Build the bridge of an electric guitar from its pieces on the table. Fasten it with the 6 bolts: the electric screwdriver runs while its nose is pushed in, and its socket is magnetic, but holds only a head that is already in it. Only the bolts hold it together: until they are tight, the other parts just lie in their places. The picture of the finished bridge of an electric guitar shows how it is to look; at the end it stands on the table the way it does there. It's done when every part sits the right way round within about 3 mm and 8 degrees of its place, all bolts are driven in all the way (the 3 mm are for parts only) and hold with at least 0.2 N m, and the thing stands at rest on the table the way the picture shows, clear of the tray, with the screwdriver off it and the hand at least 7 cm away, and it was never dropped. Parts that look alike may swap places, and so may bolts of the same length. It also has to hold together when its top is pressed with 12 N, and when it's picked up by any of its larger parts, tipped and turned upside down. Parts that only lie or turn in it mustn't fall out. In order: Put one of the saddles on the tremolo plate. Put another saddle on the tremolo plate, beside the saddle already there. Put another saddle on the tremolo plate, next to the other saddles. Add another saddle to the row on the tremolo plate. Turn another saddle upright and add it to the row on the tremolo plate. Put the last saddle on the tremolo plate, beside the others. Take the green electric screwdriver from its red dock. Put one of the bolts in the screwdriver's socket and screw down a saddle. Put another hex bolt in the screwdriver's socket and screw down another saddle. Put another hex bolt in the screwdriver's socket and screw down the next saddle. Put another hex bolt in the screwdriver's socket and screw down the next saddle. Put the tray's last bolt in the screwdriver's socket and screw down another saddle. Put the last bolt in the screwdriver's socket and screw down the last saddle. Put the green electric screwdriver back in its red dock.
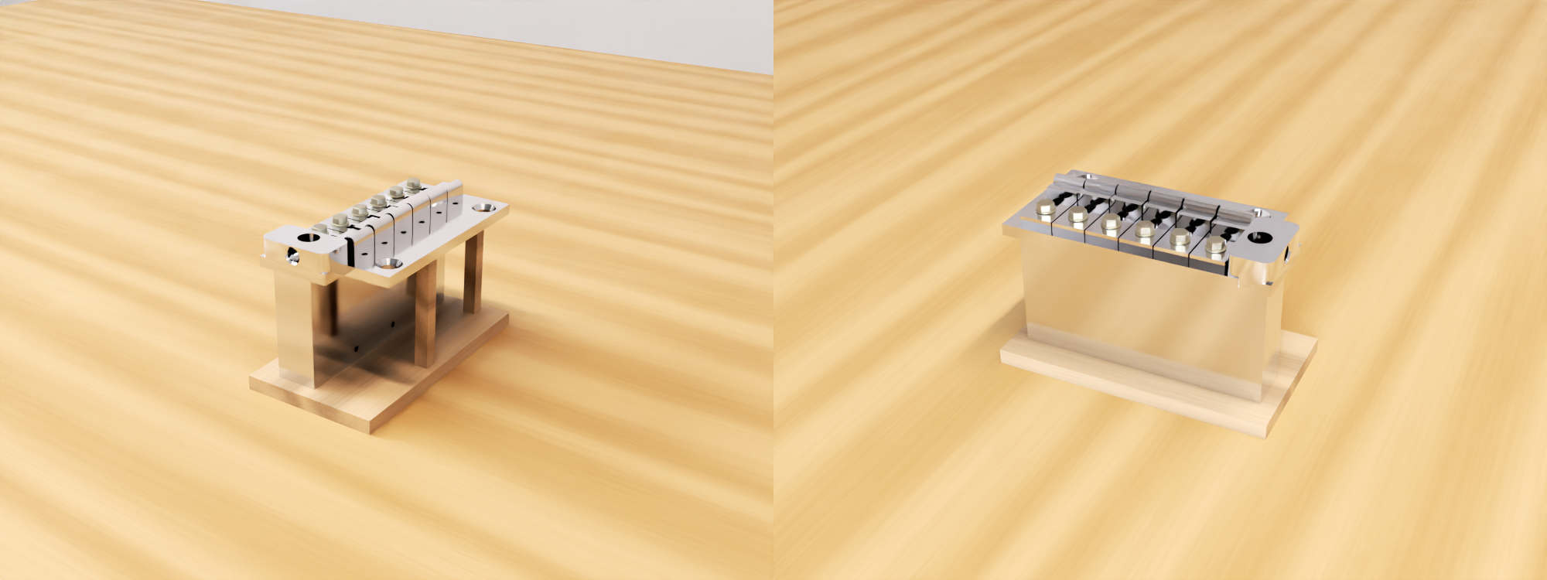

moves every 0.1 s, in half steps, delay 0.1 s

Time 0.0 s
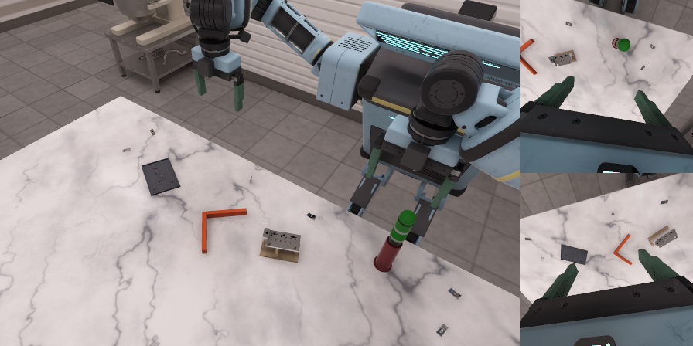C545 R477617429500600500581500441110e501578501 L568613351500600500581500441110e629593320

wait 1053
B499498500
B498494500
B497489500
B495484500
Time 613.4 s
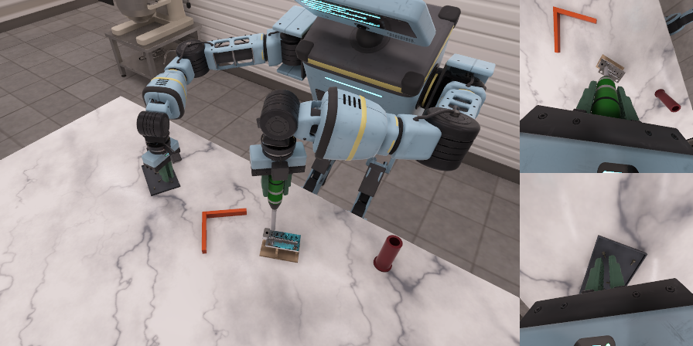C545 R429695435500600500449500414011e448628509 L511643375500600501599500511035e588597369

hold
hold
hold
hold
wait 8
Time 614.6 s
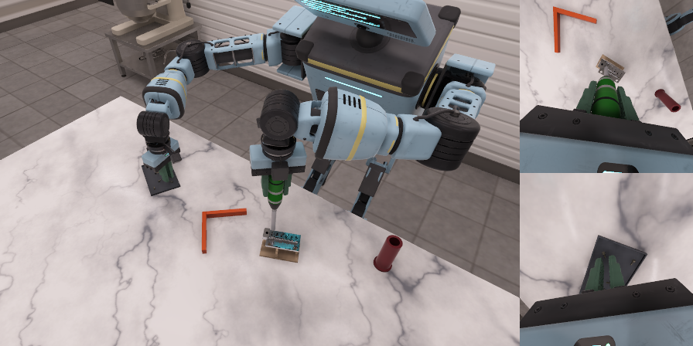C545 R429695435500600500449500414011e448628509 L511643375500600501599500511035e588597369

hold
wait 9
R500504500
R500506500500498500500
R500508500500496500500
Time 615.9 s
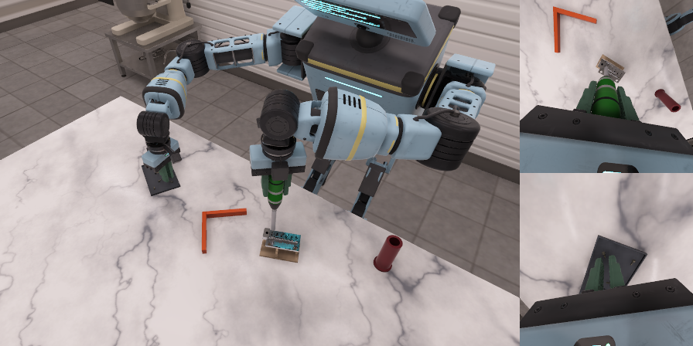C545 R429695435500600500449500414011e448628509 L511643375500600501599500511035e588597369

R500506500500496500500
R501504502500496500500
hold
hold
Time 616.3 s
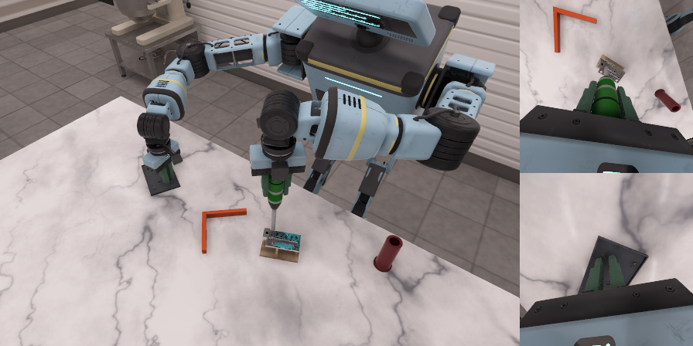C545 R429696435500600500451500413011e448628509 L511643375500600501599500511035e588597369

R500500500
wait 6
R500502500
R500504503
R498506504
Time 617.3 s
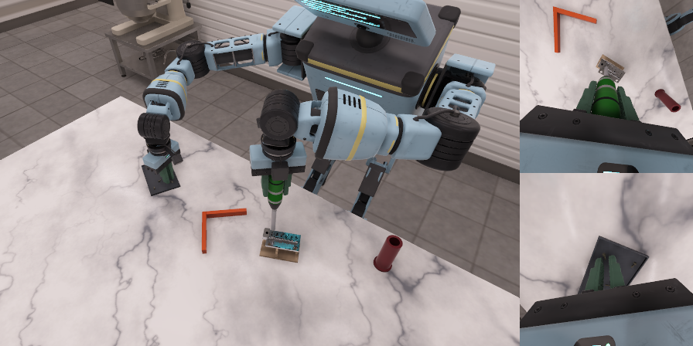C545 R429697435500600500451500413011e448629509 L511643375500600501599500511035e588597369

R500508503
R501506502
R502504499
R500504500
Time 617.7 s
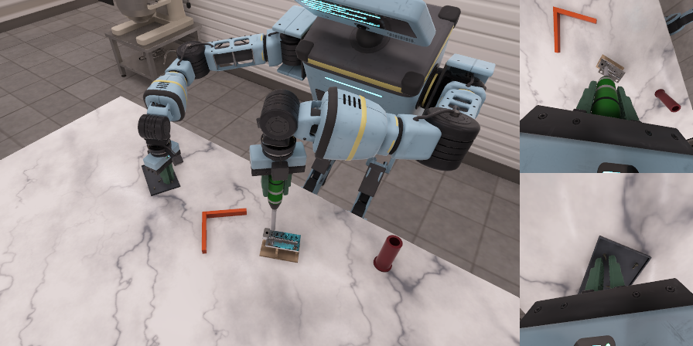C545 R429698436500600500451500413011e448629509 L511643375500600501599500511035e588597369

hold
R500502500
hold
R500500500
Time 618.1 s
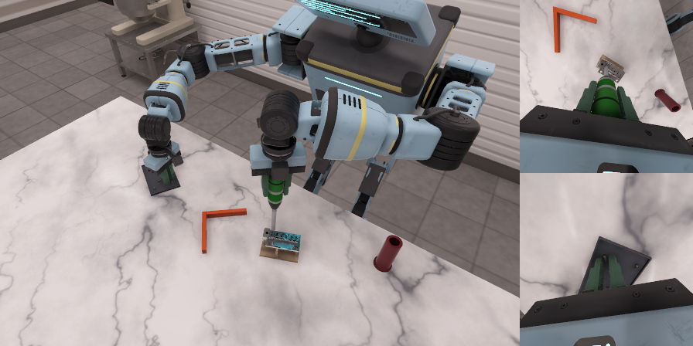C545 R429698435500600500451500413011e448629509 L511643375500600501599500511035e588597369

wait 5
R500500500500500500489
hold
hold
hold
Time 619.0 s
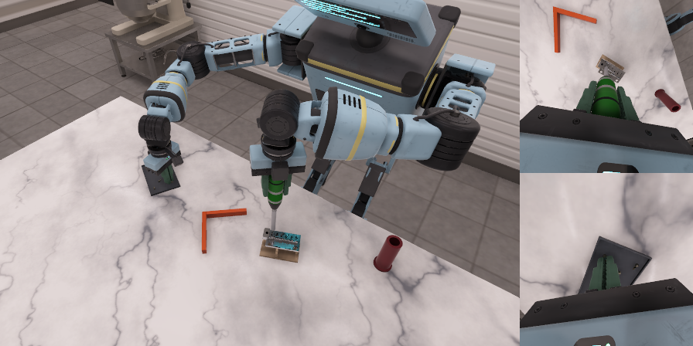C545 R429698435500600500451500413002e448629509 L511643375500600501599500511035e588597369

hold
R500498500
R501494502
R500490503
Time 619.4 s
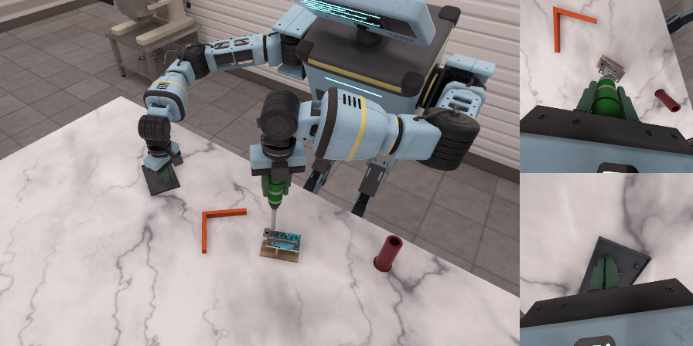C545 R429698435500600500451500413002e448629509 L511643375500600501599500511035e588597369

R500486503
R500488500
R499492498
R499494498
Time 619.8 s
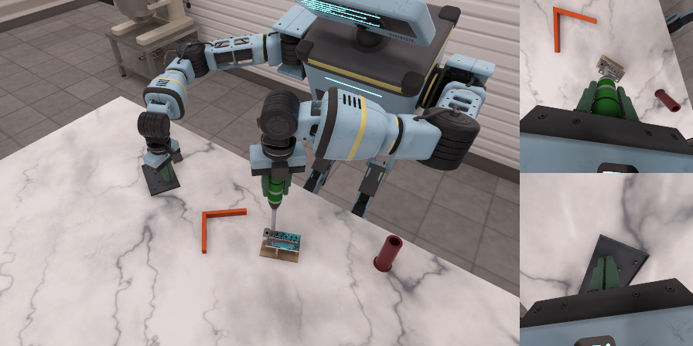C545 R429696436500600500451500413002e448628510 L511643375500600501599500511035e588597369

hold
hold
hold
hold
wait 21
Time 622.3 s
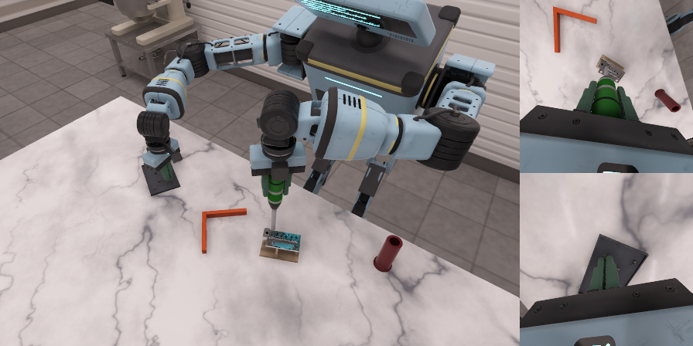C545 R428695436500600500451500413002e448628509 L511643375500600501599500511035e588597369

hold
hold
hold
hold
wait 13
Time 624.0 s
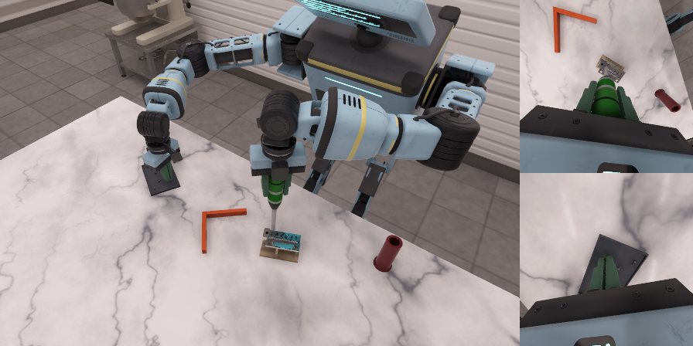C545 R428695436500600500451500413002e448628509 L511643375500600501599500511035e588597369

hold
hold
hold
hold
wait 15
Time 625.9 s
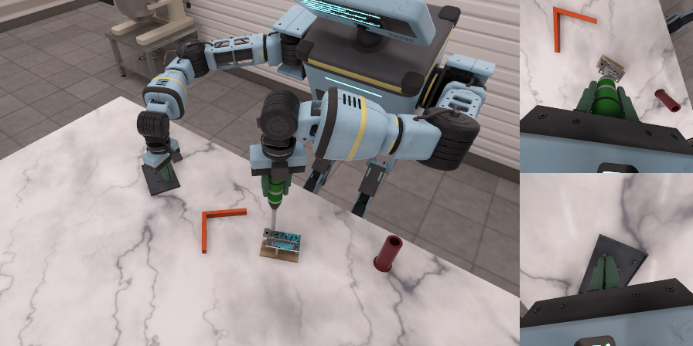C545 R428695436500600500451500413002e448628509 L511643375500600501599500511035e588597369

hold
hold
hold
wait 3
L500500503
